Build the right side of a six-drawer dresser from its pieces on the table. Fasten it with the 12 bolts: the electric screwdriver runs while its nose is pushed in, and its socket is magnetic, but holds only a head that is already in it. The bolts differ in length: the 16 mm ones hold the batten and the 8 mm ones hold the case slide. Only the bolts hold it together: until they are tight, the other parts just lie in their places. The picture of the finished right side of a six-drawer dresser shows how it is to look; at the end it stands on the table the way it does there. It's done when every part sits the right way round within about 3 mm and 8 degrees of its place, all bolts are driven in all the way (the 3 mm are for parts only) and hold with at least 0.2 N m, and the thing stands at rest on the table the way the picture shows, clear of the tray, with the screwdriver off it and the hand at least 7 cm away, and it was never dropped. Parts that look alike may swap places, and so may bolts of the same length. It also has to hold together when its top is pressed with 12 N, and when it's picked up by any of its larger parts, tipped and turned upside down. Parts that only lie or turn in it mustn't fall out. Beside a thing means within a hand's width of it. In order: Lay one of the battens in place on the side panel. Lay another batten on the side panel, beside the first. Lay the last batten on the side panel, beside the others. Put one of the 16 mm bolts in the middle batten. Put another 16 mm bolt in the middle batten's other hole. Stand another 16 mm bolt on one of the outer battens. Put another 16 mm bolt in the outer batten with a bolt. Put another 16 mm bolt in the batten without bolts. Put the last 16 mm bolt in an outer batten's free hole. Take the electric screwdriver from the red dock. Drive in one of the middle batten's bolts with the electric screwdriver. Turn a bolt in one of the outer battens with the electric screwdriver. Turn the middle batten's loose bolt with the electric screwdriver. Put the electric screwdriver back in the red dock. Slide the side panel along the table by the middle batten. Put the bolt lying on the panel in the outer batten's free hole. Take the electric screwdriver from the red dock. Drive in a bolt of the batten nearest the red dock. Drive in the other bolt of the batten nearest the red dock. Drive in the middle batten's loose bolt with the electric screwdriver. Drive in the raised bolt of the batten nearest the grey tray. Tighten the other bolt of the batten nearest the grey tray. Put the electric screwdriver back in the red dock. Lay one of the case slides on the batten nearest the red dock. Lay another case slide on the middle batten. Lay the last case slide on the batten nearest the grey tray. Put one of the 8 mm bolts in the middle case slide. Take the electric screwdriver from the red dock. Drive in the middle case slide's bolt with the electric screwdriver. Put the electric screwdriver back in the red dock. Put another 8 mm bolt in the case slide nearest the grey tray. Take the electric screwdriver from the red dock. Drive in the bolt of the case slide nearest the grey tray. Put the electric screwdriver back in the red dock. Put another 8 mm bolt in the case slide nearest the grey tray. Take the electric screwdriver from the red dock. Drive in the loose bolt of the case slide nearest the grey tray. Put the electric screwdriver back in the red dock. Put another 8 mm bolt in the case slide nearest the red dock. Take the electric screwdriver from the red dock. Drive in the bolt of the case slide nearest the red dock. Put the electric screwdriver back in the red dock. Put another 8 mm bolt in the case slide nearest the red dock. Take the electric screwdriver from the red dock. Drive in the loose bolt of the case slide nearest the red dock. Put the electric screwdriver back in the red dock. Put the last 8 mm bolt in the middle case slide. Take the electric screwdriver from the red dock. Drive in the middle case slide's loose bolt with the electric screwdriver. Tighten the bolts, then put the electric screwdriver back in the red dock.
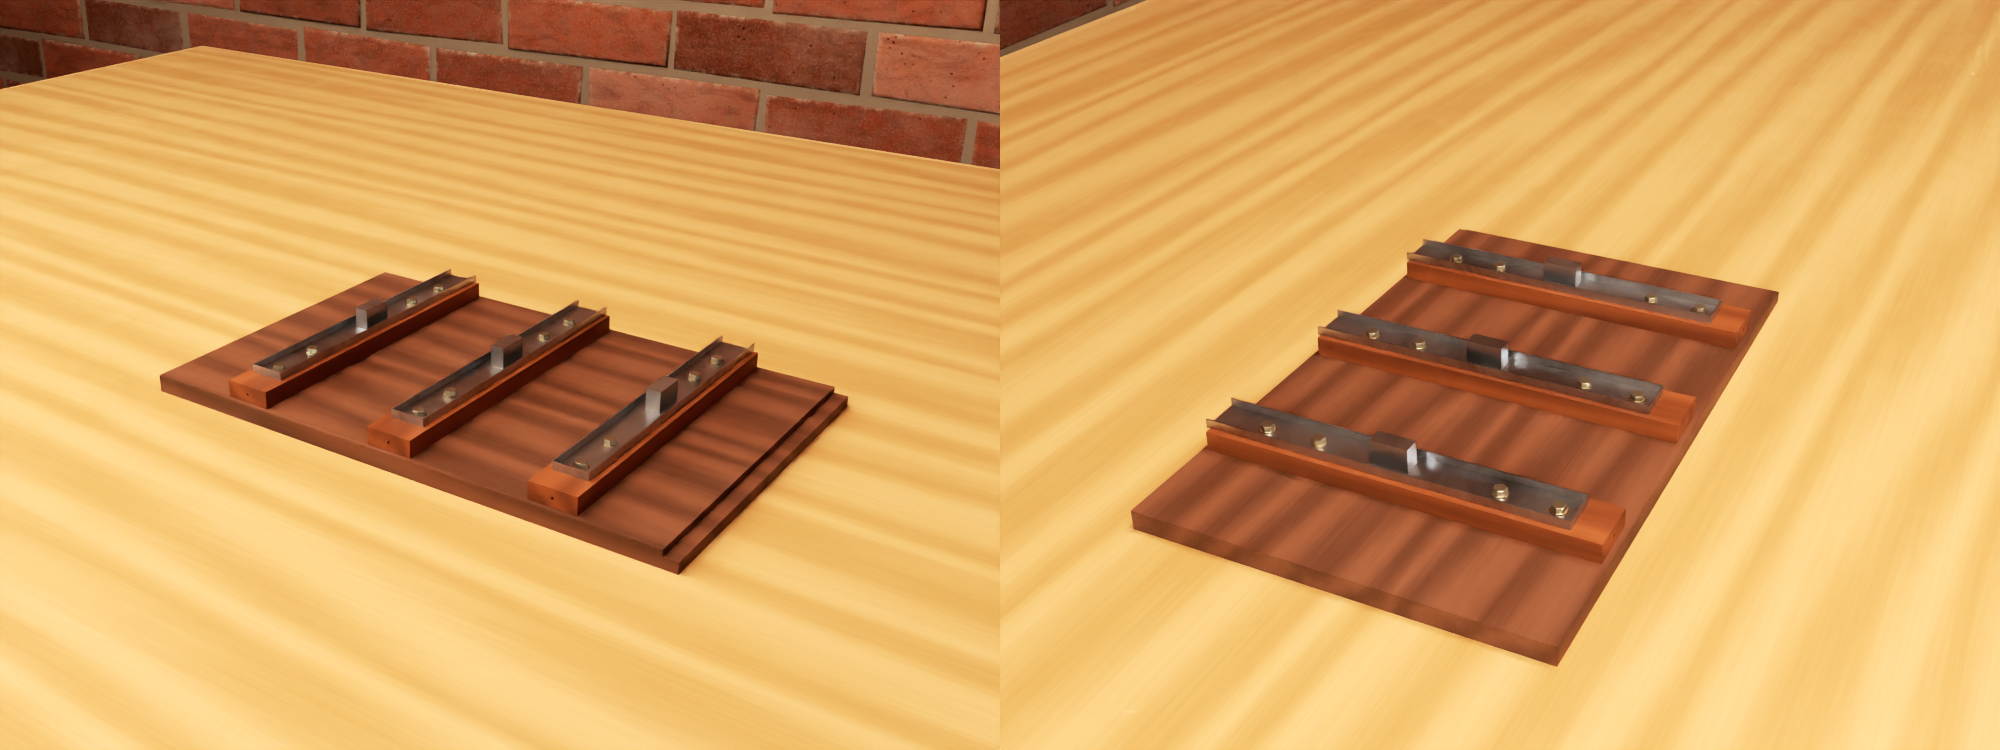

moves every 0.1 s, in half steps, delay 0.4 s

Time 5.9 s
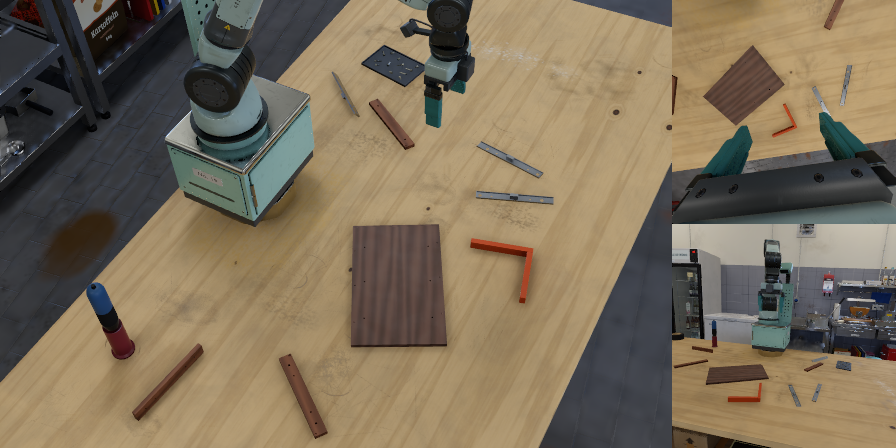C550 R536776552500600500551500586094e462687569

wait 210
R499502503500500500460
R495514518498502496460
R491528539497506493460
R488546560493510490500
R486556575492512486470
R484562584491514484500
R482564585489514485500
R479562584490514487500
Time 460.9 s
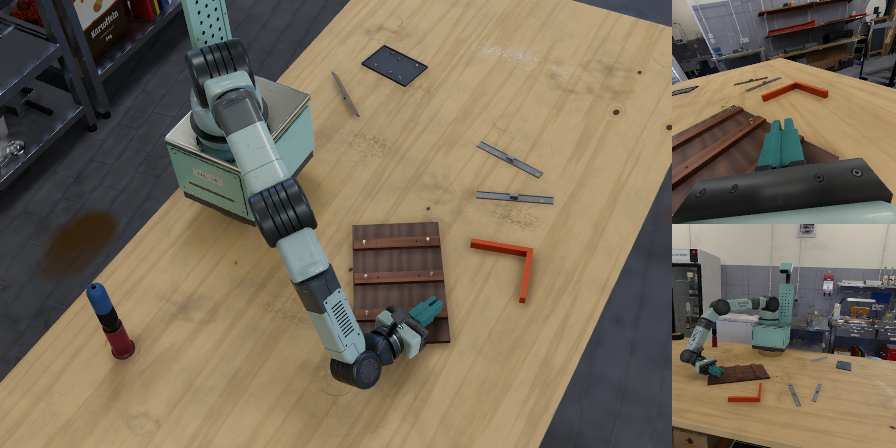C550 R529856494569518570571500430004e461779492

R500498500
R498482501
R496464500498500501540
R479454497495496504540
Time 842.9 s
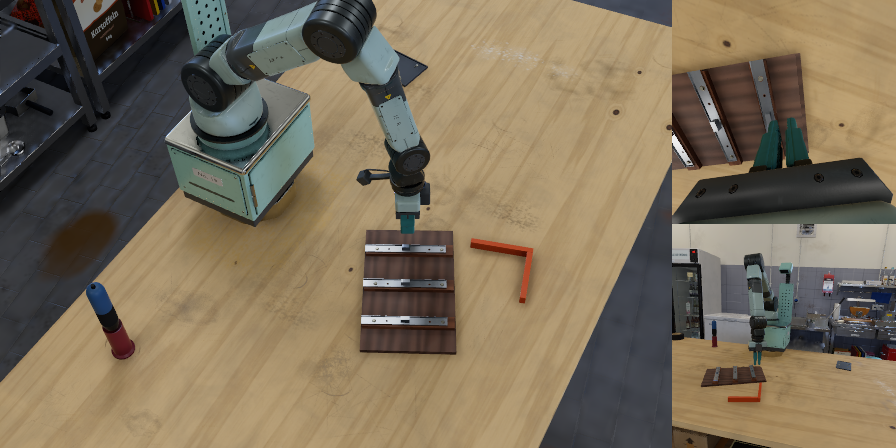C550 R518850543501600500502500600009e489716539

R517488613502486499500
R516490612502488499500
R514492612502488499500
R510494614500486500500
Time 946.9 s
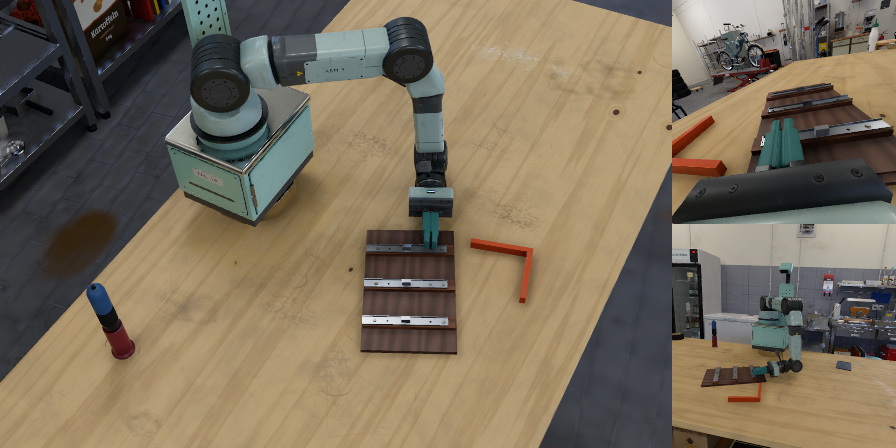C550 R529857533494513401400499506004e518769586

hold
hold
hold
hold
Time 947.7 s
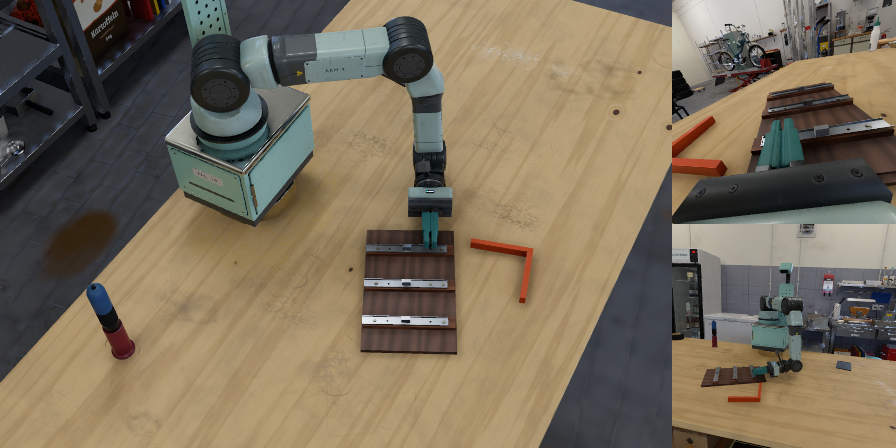C550 R528857533495513401400500505004e518769586

hold
hold
hold
hold
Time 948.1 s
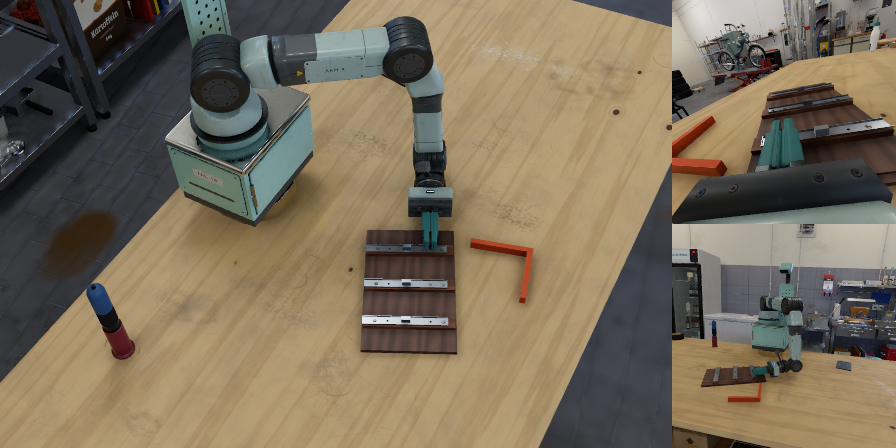C550 R529857533495513401400500506004e518769586

hold
hold
hold
hold
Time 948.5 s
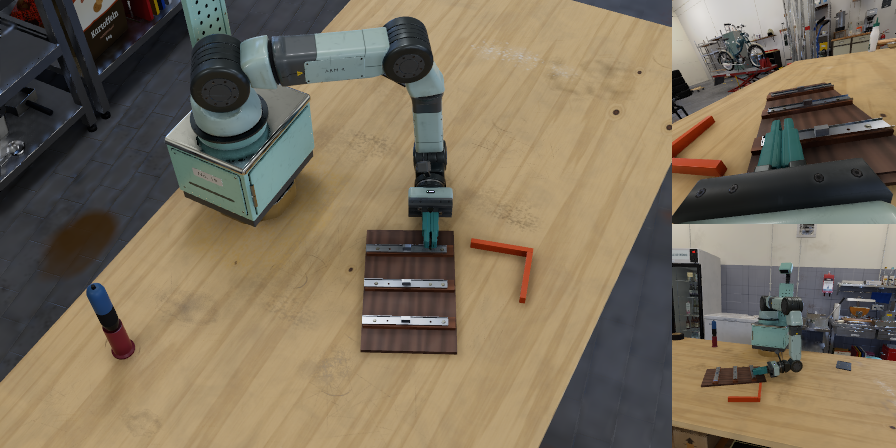C550 R529857533494513401400500506004e518769586

hold
hold
hold
hold
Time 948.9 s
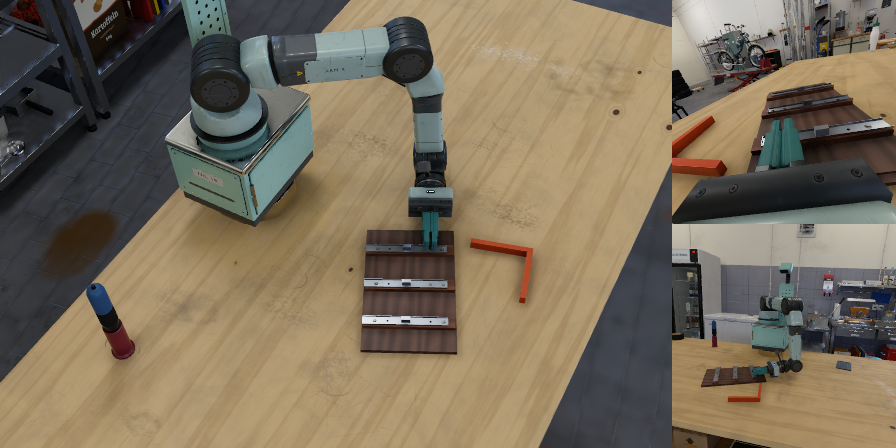C550 R529857533494513401400500506004e518769586

hold
hold
hold
hold
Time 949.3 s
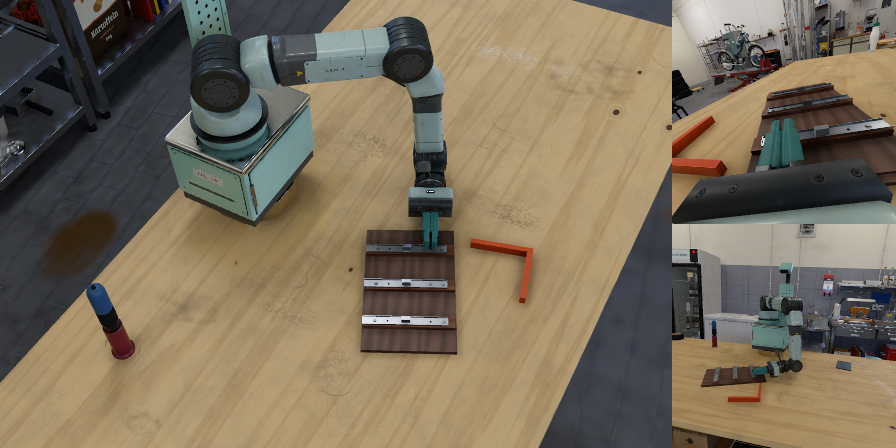C550 R529857533494513401400500506004e518769586

hold
hold
hold
hold
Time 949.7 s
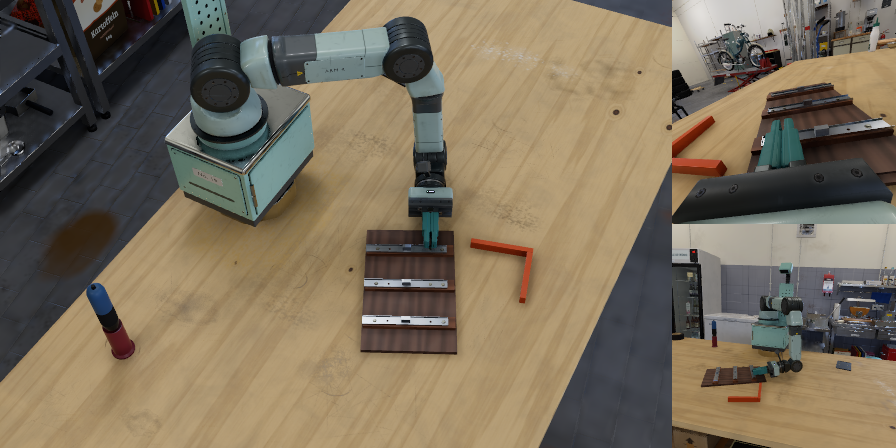C550 R529857533494513401400500506004e518769586

hold
hold
hold
hold
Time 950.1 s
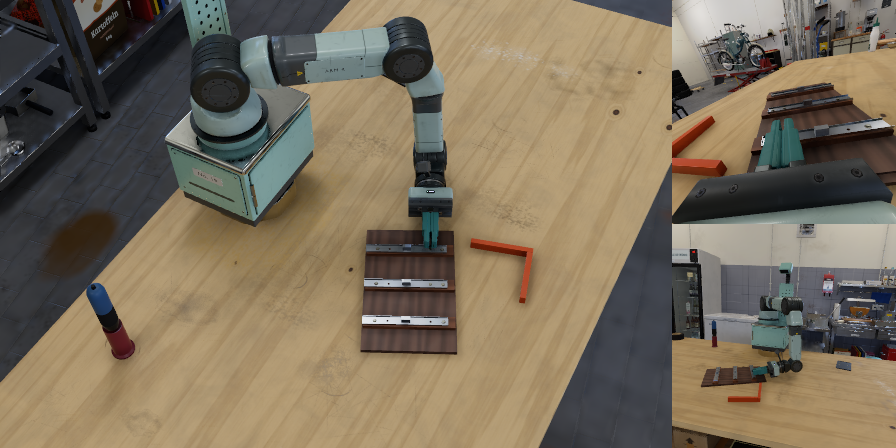C550 R529857533494513401400500506004e518769586

hold
hold
hold
hold
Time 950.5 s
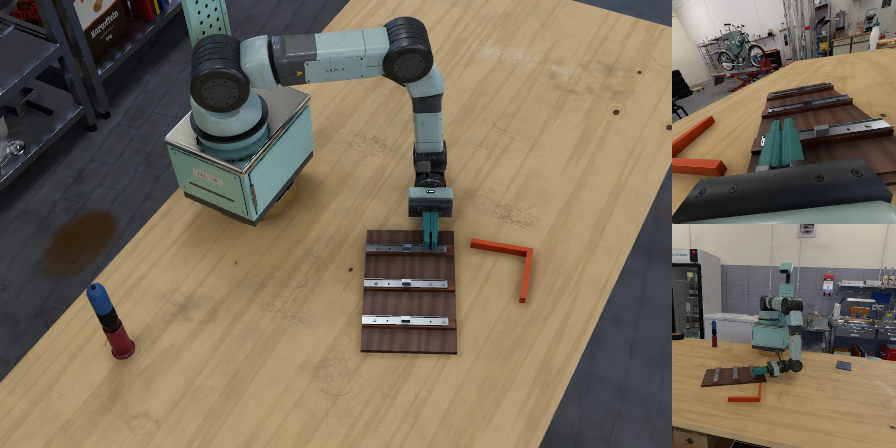C550 R529857533494513401400500506004e518769586

hold
hold
hold
hold
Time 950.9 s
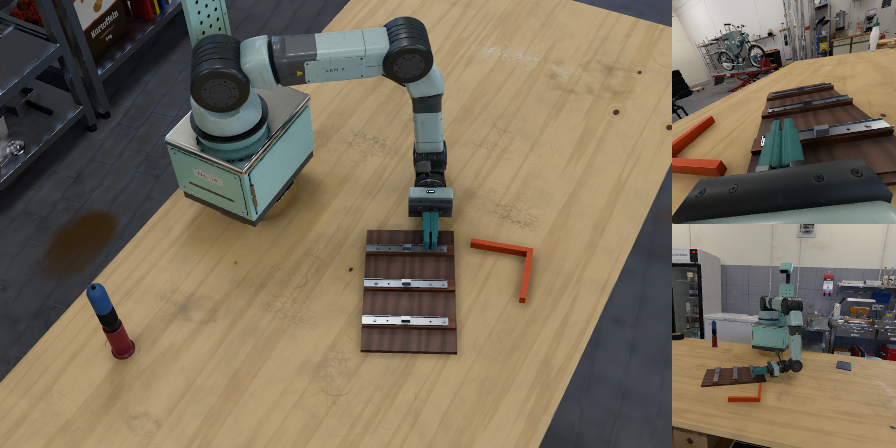C550 R529857533494513401400500506004e518769586

hold
hold
hold
hold
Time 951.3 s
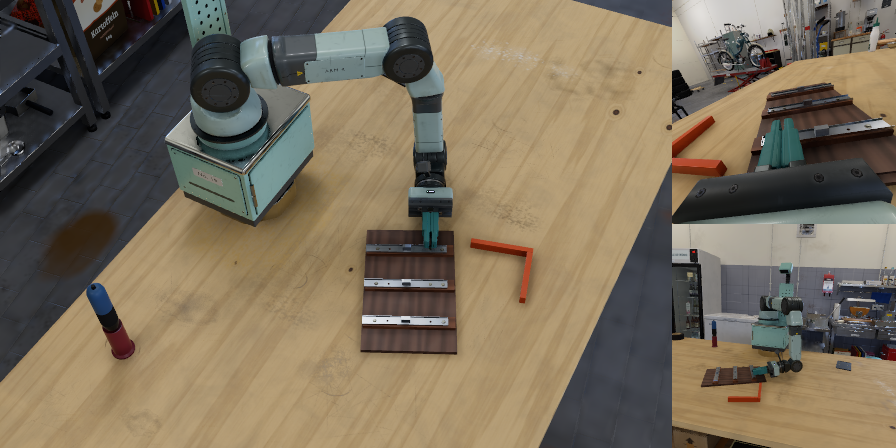C550 R529857533494513401400500506004e518769586

hold
hold
hold
hold
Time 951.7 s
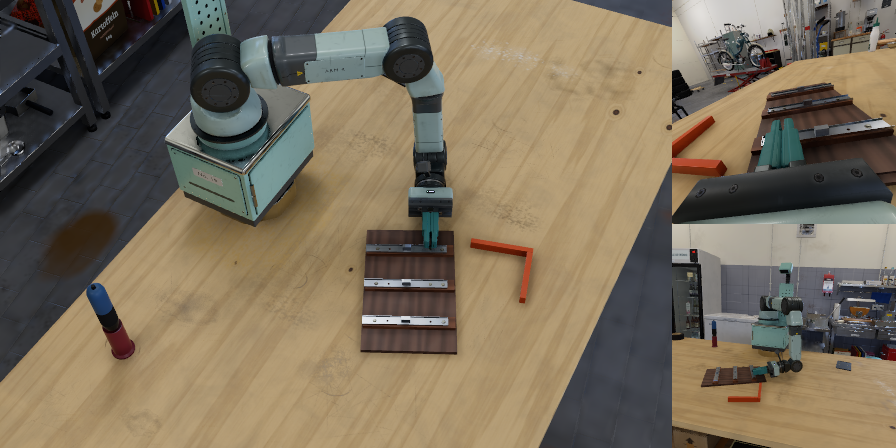C550 R529857533494513401400500506004e518769586

hold
hold
hold
hold
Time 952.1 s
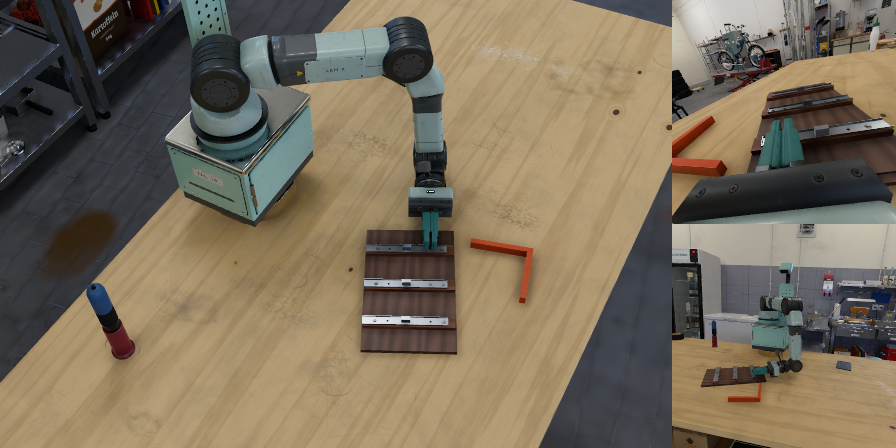C550 R529857533494513401400500506004e518769586

hold
hold
hold
hold
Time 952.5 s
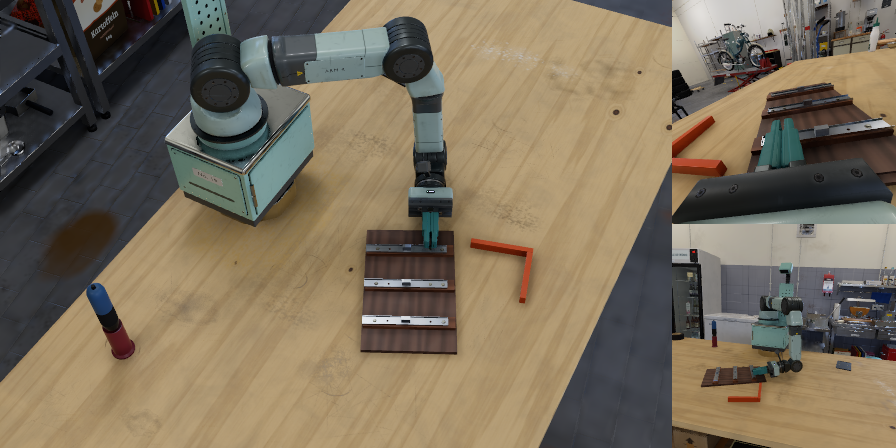C550 R529857533494513401400500506004e518769586

hold
hold
hold
hold
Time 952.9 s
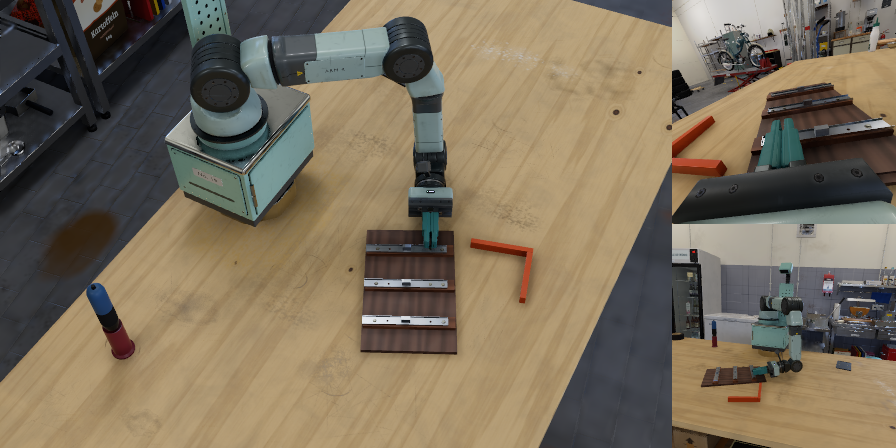C550 R529857533494513401400500506004e518769586

hold
hold
R500500500502500499514
R500500500502500499509
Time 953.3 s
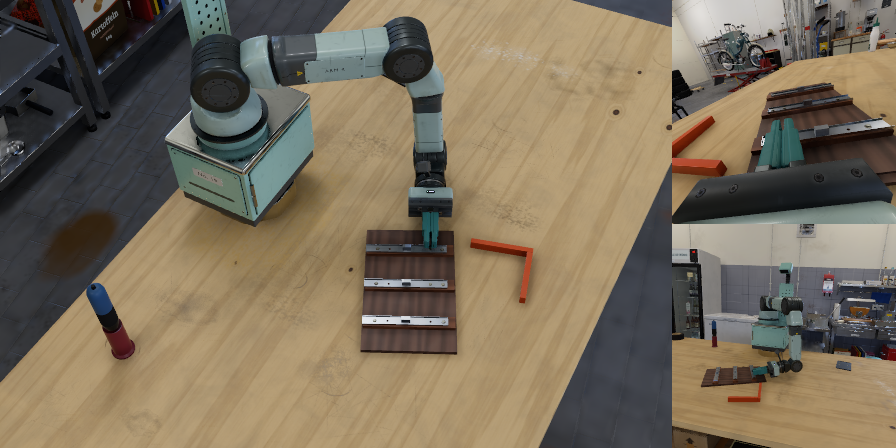C550 R529857533494513401400500506004e518769586

hold
hold
R500496500
R497480499500502500500
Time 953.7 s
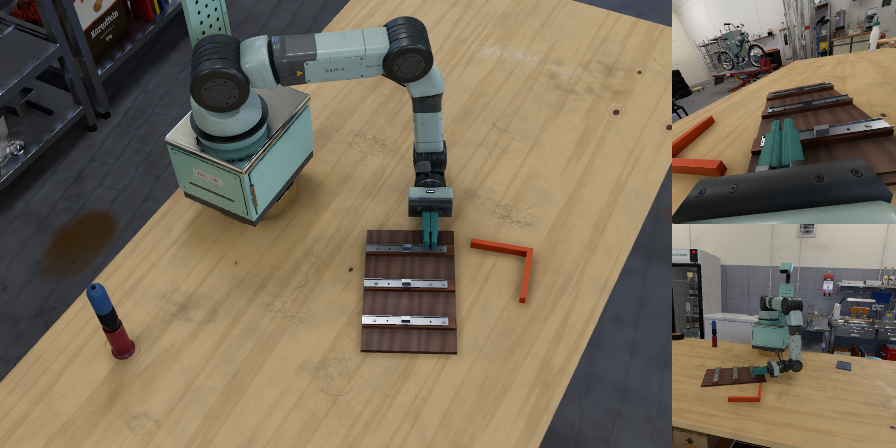C550 R528857533494514401400500506004e518769586

R490464493503504501540
R471460480509514500540
R447466467515524500540
R426468453521534497540
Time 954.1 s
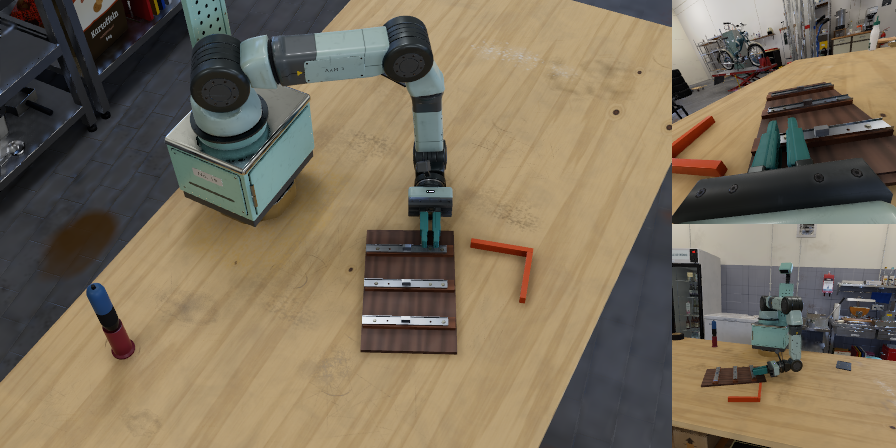C550 R528856533494514401400500506013e518768586

R411470444526542495527
R404470443527544492500
R400470445526544490500e462418397
R399472447525544488500
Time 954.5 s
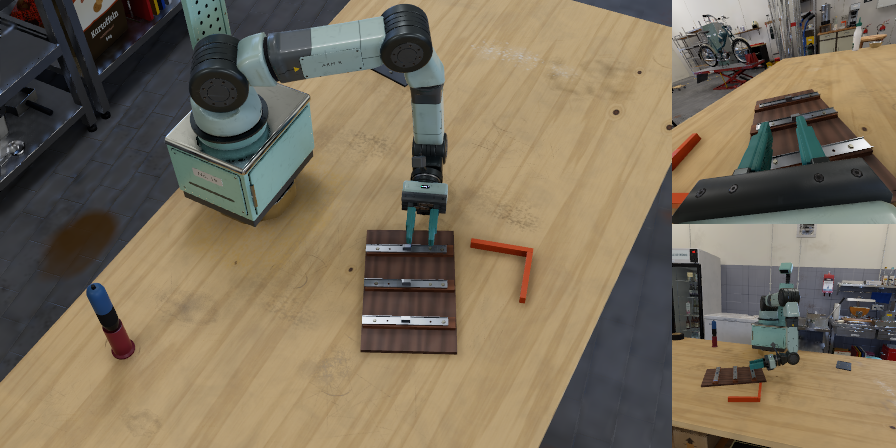C550 R521849528483521404402499518042e517758581

R398470445525544487500
R400470449524544485500
R401470453521542484500
R400470454520542482500
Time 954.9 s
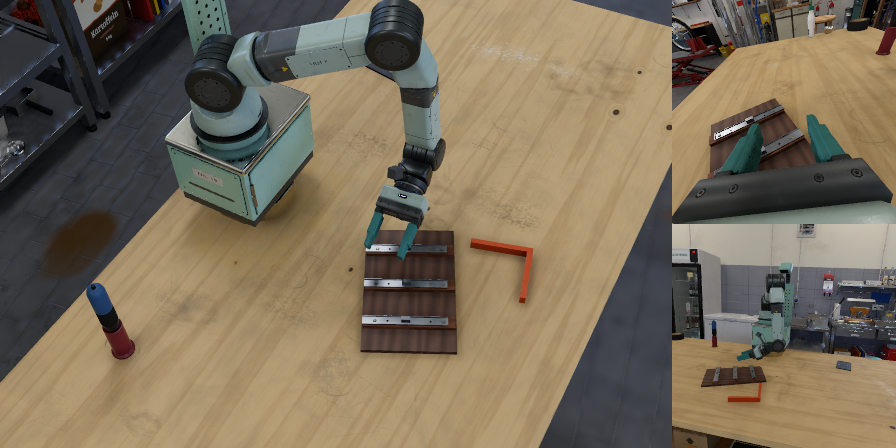C550 R501843517458540419411499546062e512741562

R401470457518540481500
R399470458518542481500
R401470462515540480500
R402472463512540479500
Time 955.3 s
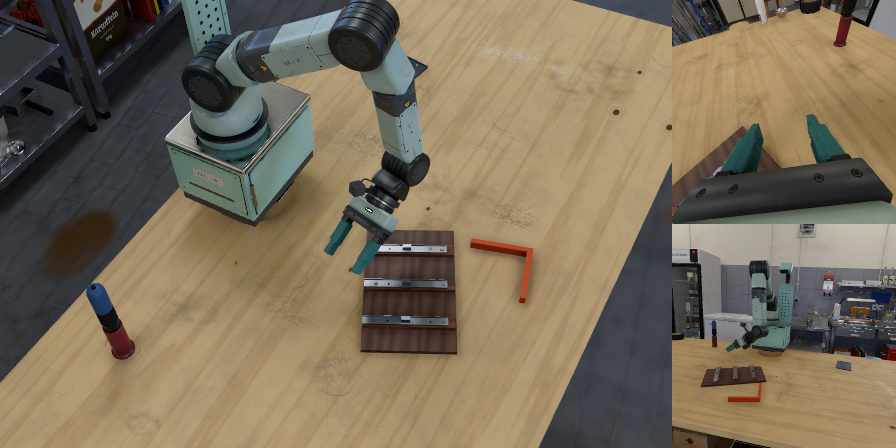C550 R480837507442557442429499570062e499725544

R397472463512540477500
R399472467509538476500
R400470469509538476500
R396470470506540475500
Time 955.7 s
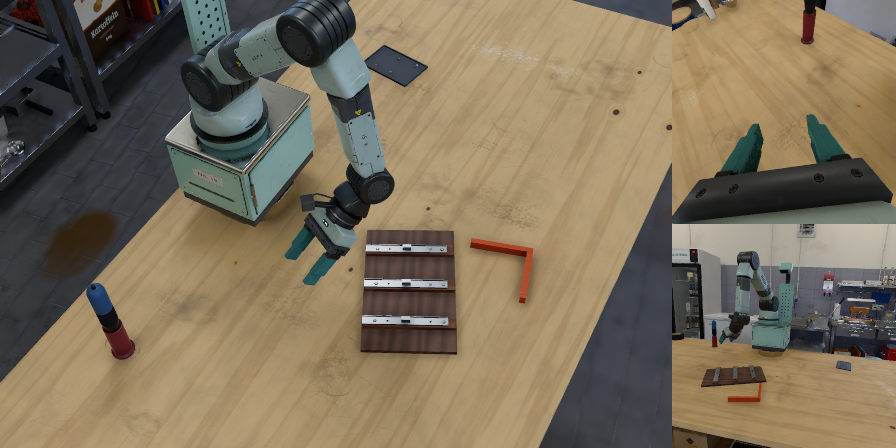C550 R460830499438572467452499588062e480711532

R397470472504540476500
R399470476502540475500
R403470476502538475500
R398470474499540474500
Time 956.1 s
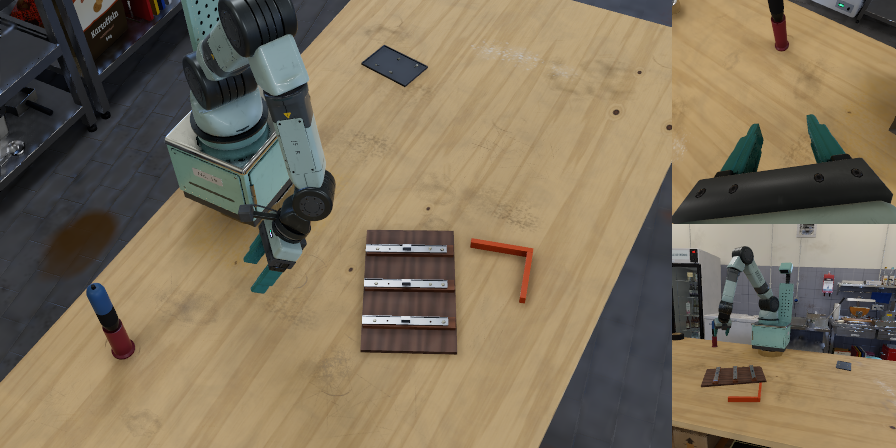C550 R439824492446583489478499597062e458701526

R399470476497540475500
R398470479495540476500
R397468481494540477500
R399468482492538477500
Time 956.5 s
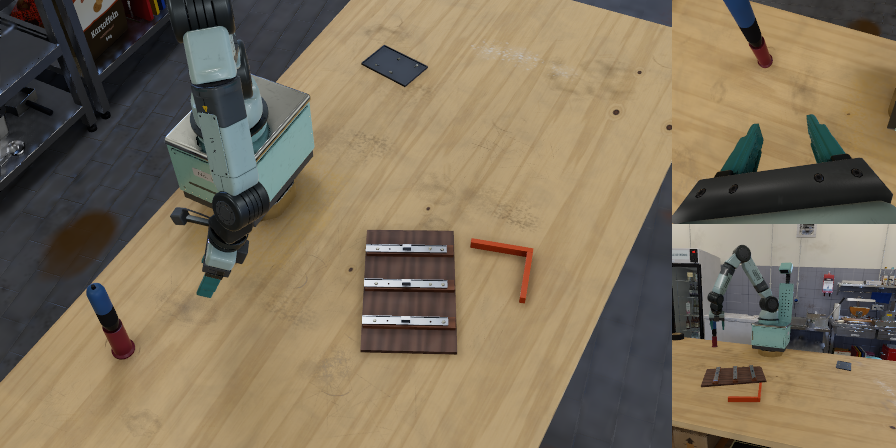C550 R418818487461592503506499600062e436695526

R398468483489540476500
R401470486488538479500
R413474487489534481500e437504520
R426478492489528485500
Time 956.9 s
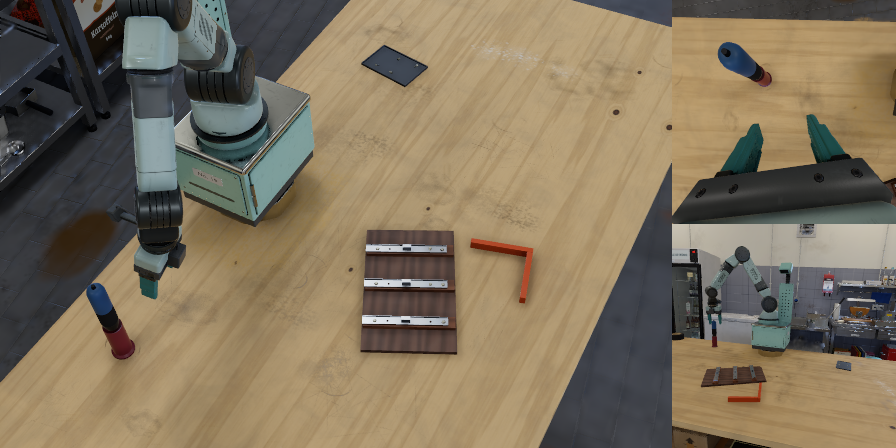C550 R397812483479597508534499594062e418693530

R440484494491524489500
R463498495494516492500
R479510497
R491510500499504498500
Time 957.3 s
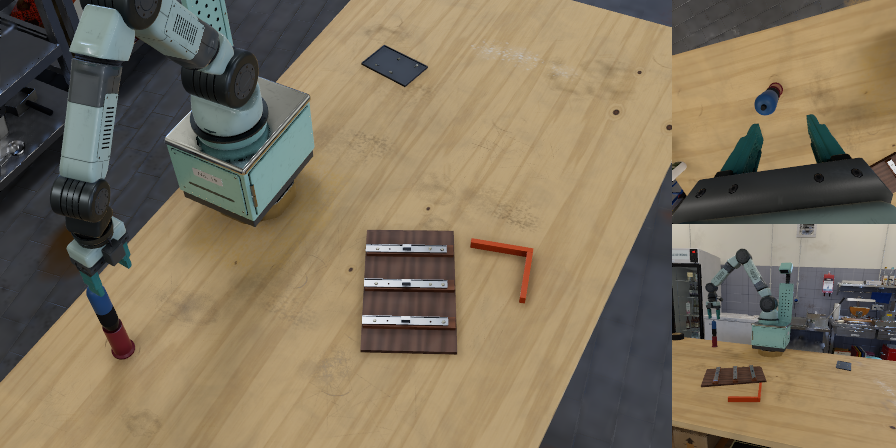C550 R378806480495600504557500582062e405693534

hold
hold
hold
hold
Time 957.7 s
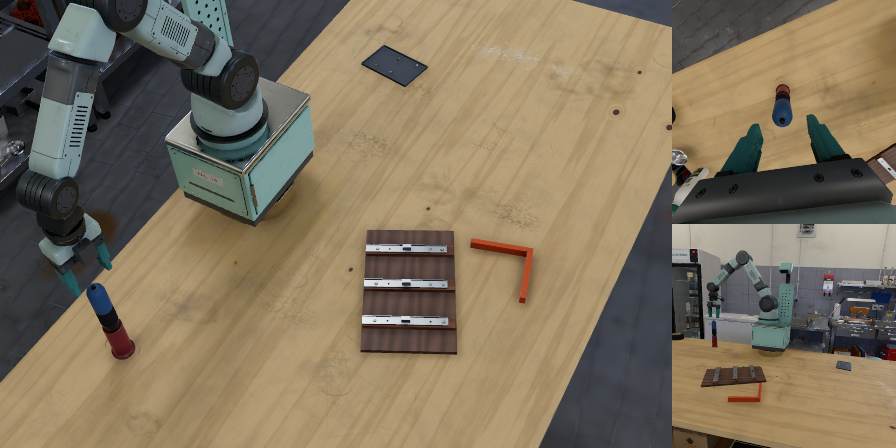C550 R371806479501600500564499577062e398694535

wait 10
R500514500
R499536498498500501486
R499558498
R499568498
R500568500
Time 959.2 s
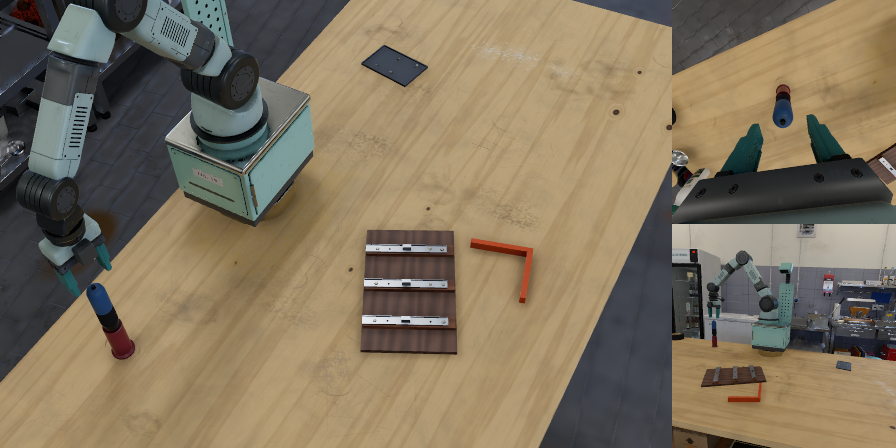C550 R370806479501600500565500576062e398694535

R499560498
R500550500
R500536500
R500522500
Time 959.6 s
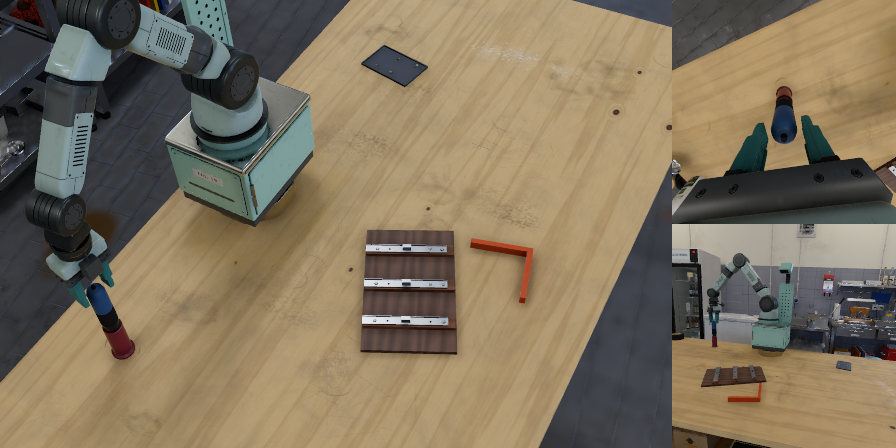C550 R370818479500600500565500576048e395699530

hold
R500502500
R500500500501500502460
R500500500501500502460
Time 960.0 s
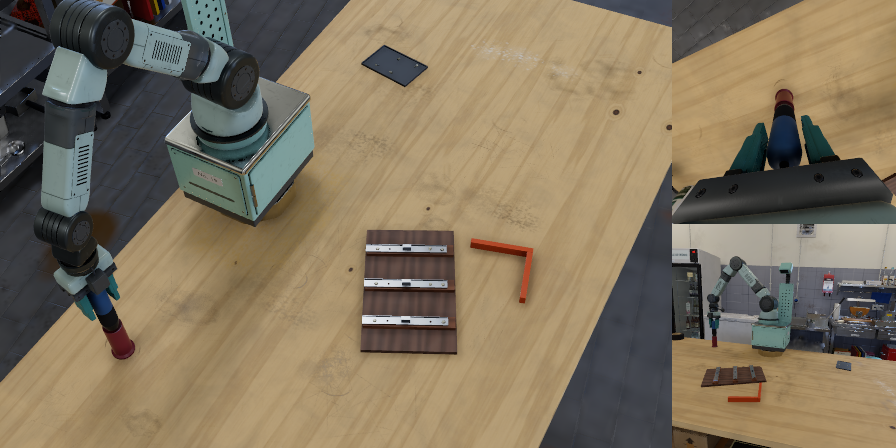C550 R370827479500600499565500576048e392704525

R500500500500500500460
R497500499500500500465
hold
hold
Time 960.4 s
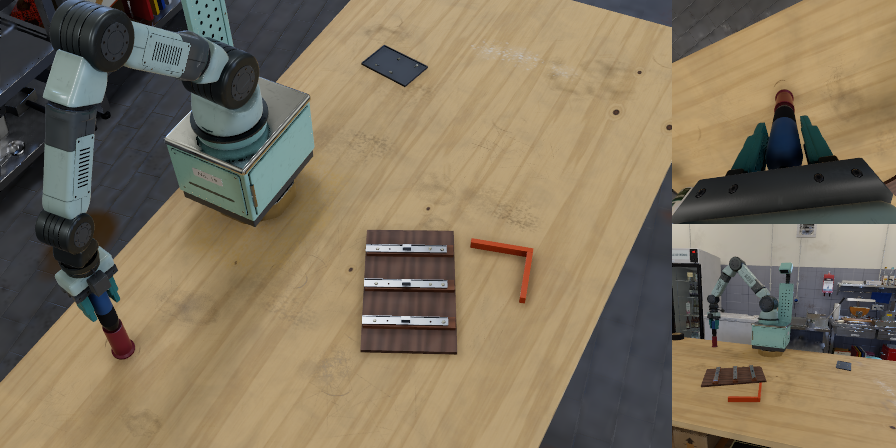C550 R370828479500600500565501576038e392705524

R498500501498500501500
hold
hold
hold
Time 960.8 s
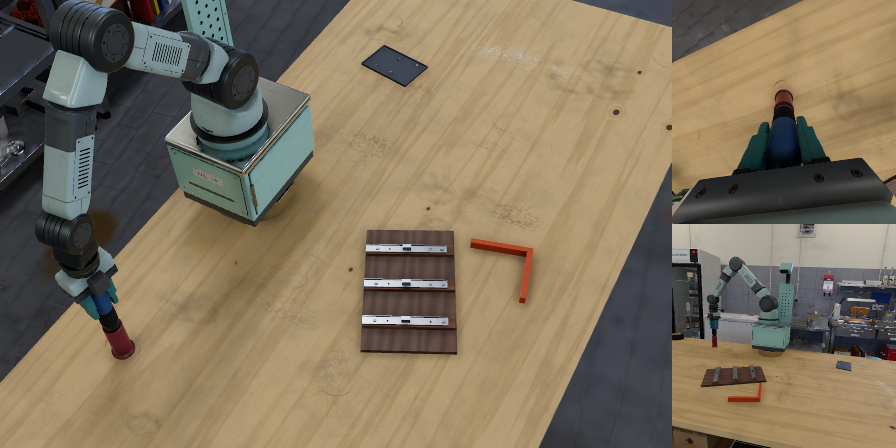C550 R370828479500600500565500576036e392705524

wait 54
R499492498
R499476498
R499456498
R502438499
R502424499
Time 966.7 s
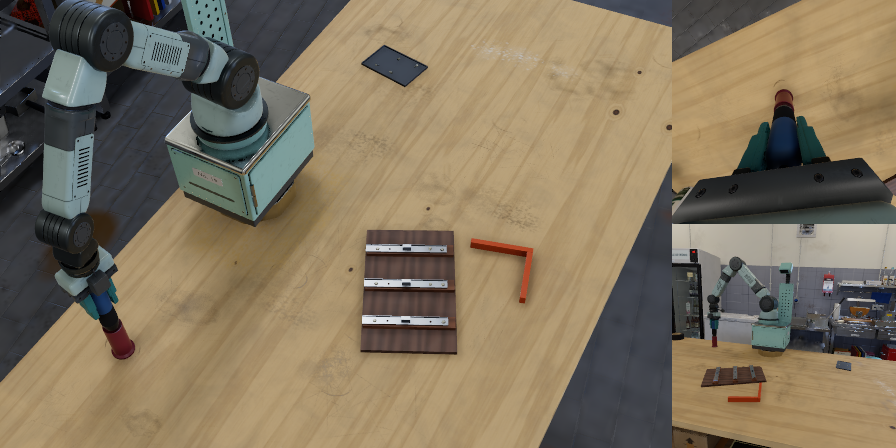C550 R370828479500600499565500576036e391704524

R502414499
R504408500
R512406501500502500500
R535424504500510500500
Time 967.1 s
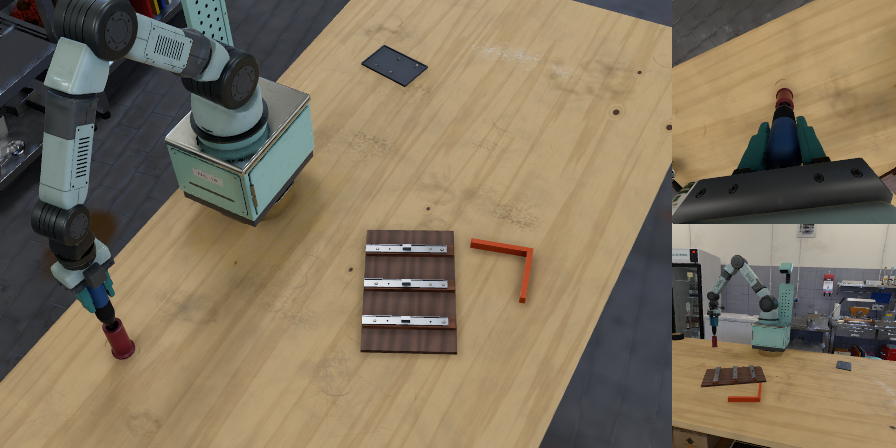C550 R370820479500600499565501576036e394701528

R571456505500520500500
R599480510500528500500
R608496515500530500500
R610500516500530500500
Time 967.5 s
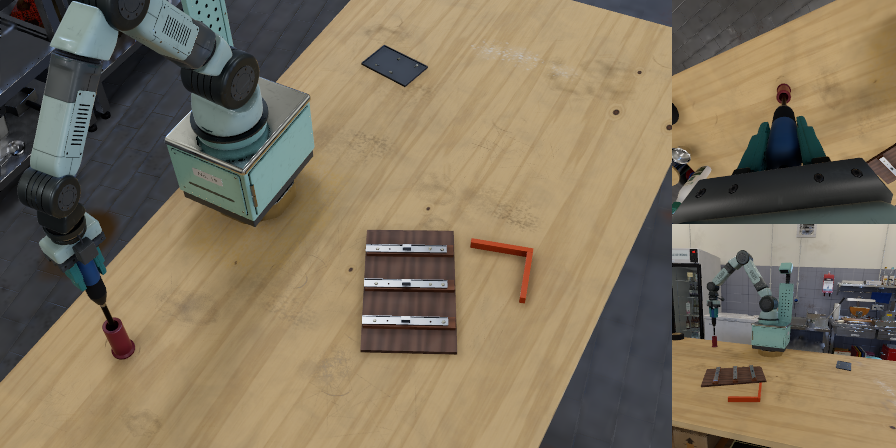C550 R371802479500600499565501576036e400693537

R610502516502530499500
R609502518502530499500
R611504522499530498500
R612504524499530498500
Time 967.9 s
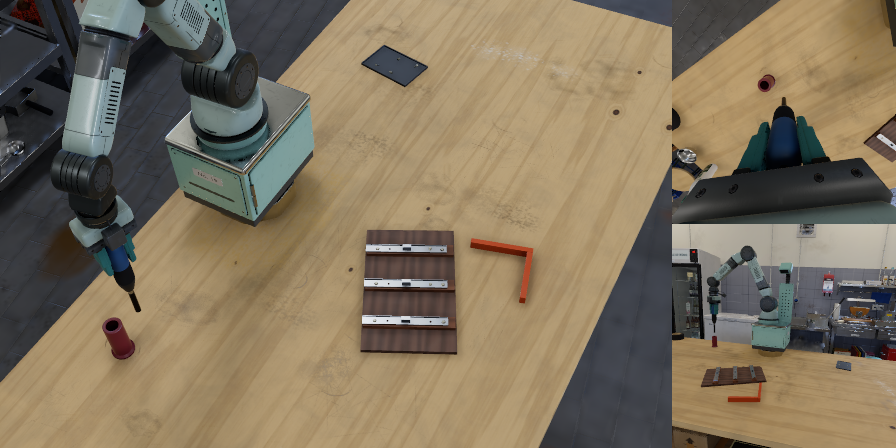C550 R389796481499600499577501563036e410688542

R608506525500530500500
R612506528502530499500
R607508528500530500500
R608510530500530500500
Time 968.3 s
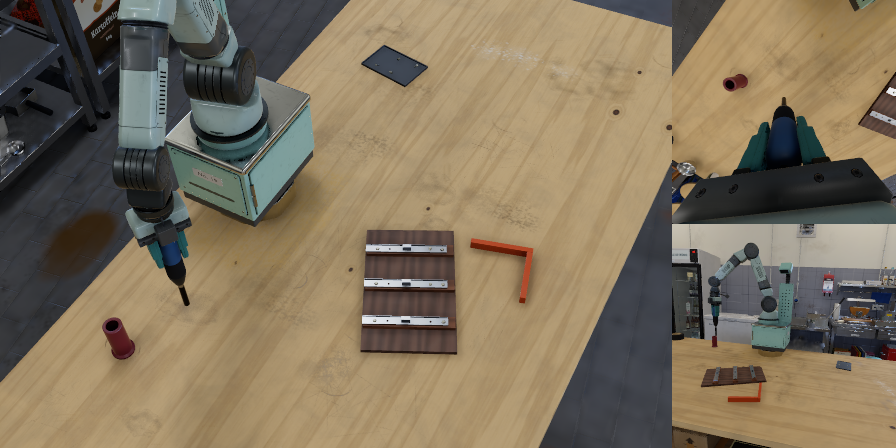C550 R412797484499600499589501545036e420685545

R605510531500530500500
R606510535501530497500
R603510537499530498500e528502498
R602512541500530500500
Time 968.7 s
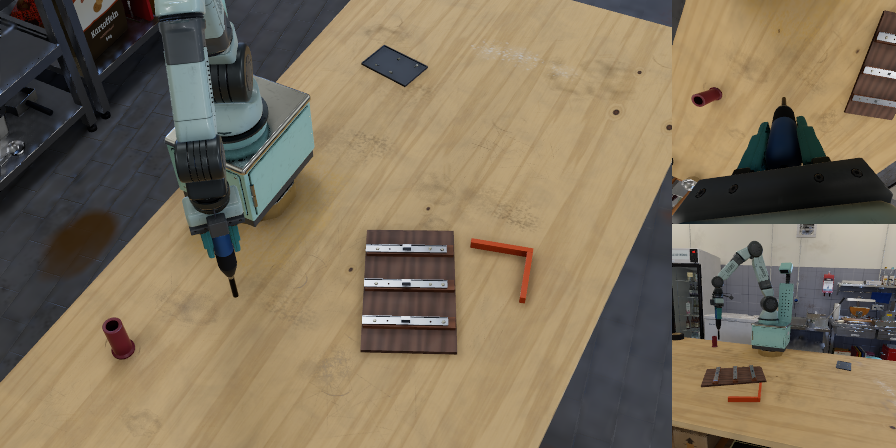C550 R435799489499600500597501525036e428684548

R603512543500530500500
R603514543502530499500
R603516543501530497500
R601518544499530498500
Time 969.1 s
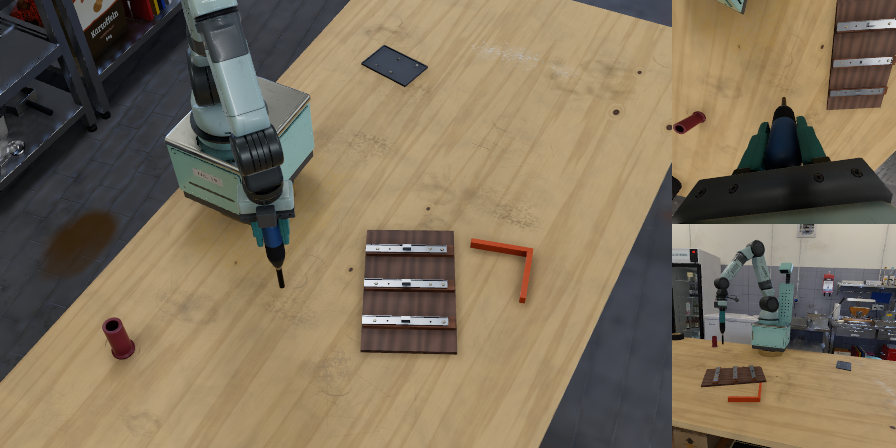C550 R456802496499600500600501504036e434684548

R605518547500530500500
R601518548500530500500
R599518549500530500500
R599518554499530498500
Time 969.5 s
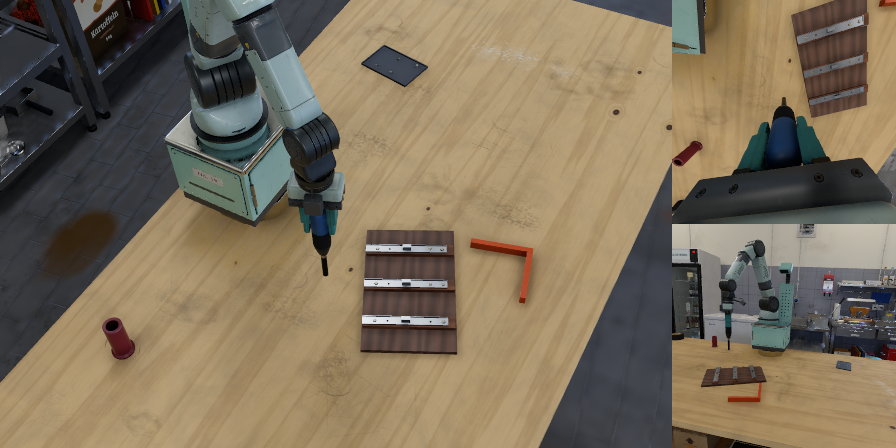C550 R477805505499600500599501483036e443686547

R595518553499530498500
R589520551500528500500
R583522548502526499500
R573520544502524499500
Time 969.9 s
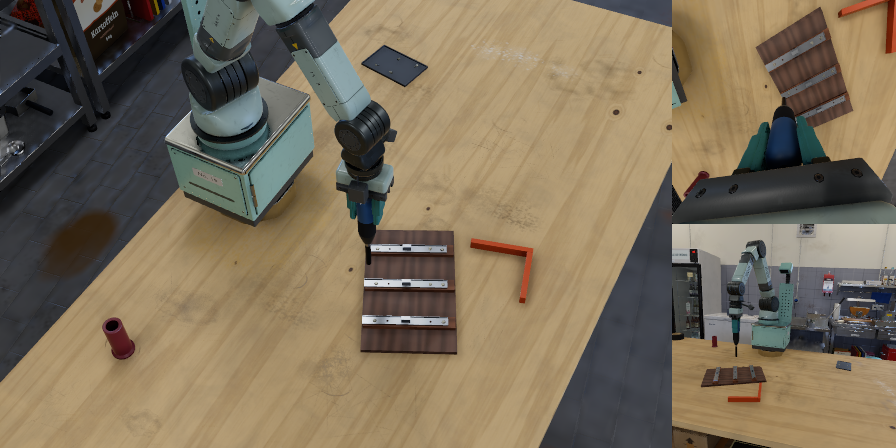C550 R499809515499600500593501463036e456689547

R559518537499520498500
R543516527500514500500
R525518515500508500500
R510514508500504500500
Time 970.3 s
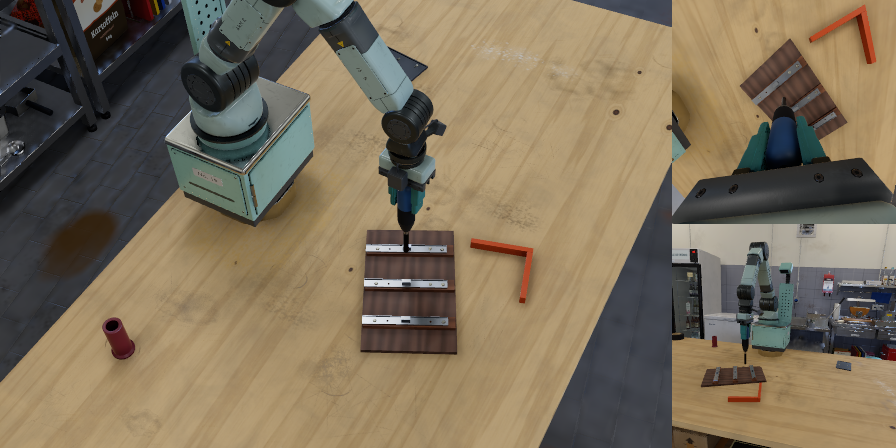C550 R517814525499600501583501445036e469695549

R503506503
hold
hold
hold
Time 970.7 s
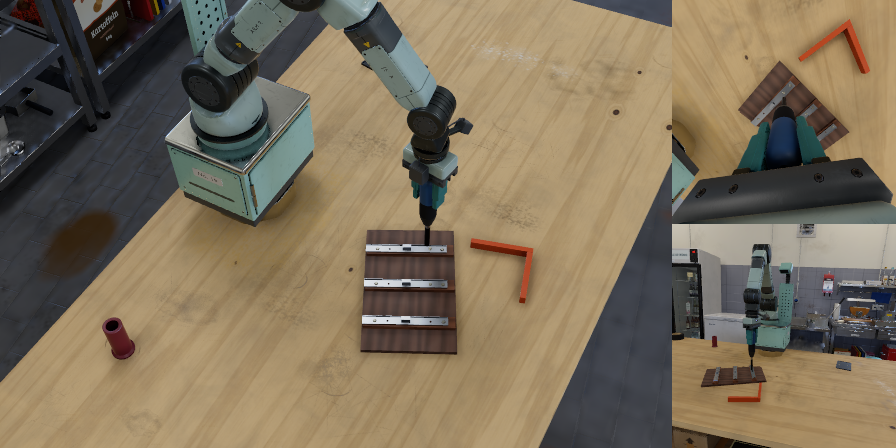C550 R527818531499600501577501436036e477699551

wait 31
R503502503
R505506506
R505510506
R505510506
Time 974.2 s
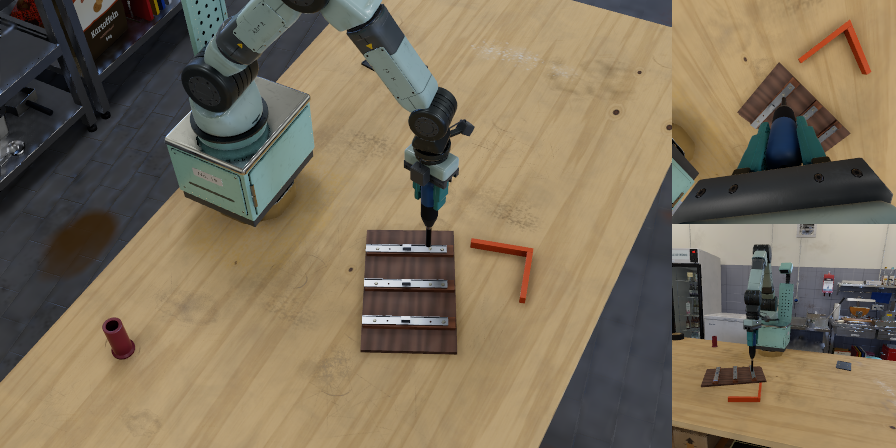C550 R527819531500600501576501436036e478699551

R502506504
hold
hold
hold
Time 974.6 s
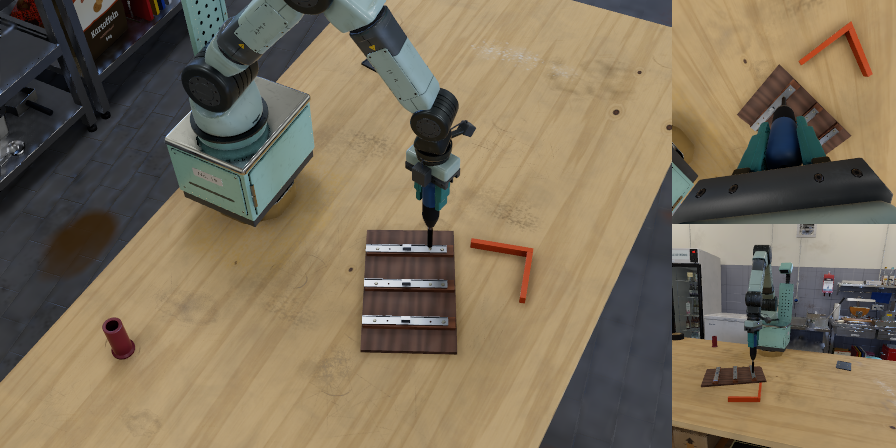C550 R528821532500600501577501436036e479700552

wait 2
R500500500
R500504500
R500508500
R500508500
R500508500
